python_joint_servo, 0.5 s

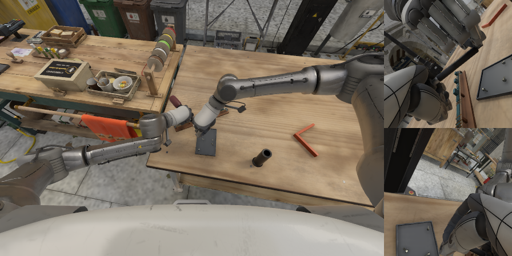R joints 69 47 -86 115 103 -50 -62, 462 -50 93, 4 3 -100, -65 76 0, 0, tips 19 46 122, 19 58 125, 7 48 67, -11 46 60. L joints 29 40 -69 108 -10 -28 41, 562 15 56, 44 -22 -87, -43 80 -42, 0, tips 24 -69 112, 22 -45 68, 5 -43 69, -11 -41 64. Torso joints 758. Base. Head 0 58. Camera 125 0 682, 53 0 -85, 0 -100 0
right.servo_j([1.198, 0.814, -1.497, 2.008, 1.804, -0.877, -1.079])
right.gripper.move(0.000)
right.move_thumb(0.019, 0.046, 0.122)
right.move_index(0.019, 0.058, 0.125)
right.move_middle(0.007, 0.048, 0.067)
right.move_ring(-0.011, 0.046, 0.060)
left.servo_j([0.504, 0.694, -1.205, 1.882, -0.170, -0.483, 0.713])
left.gripper.move(0.000)
left.move_thumb(0.024, -0.069, 0.112)
left.move_index(0.022, -0.045, 0.068)
left.move_middle(0.005, -0.043, 0.069)
left.move_ring(-0.011, -0.041, 0.064)
torso.move(0.758)
base.move(0.000, 0.000, 0.000)
head.move(0.000, 1.013)

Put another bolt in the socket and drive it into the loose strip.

right.servo_j([1.199, 0.809, -1.493, 2.001, 1.805, -0.878, -1.083])
right.move_thumb(0.019, 0.050, 0.120)
right.move_index(0.020, 0.052, 0.122)
right.move_middle(0.007, 0.048, 0.071)
right.move_ring(-0.011, 0.046, 0.062)
left.servo_j([0.501, 0.689, -1.207, 1.888, -0.185, -0.500, 0.709])
left.move_thumb(0.024, -0.071, 0.111)
left.move_index(0.021, -0.045, 0.067)
left.move_middle(0.006, -0.047, 0.068)
left.move_ring(-0.010, -0.042, 0.061)
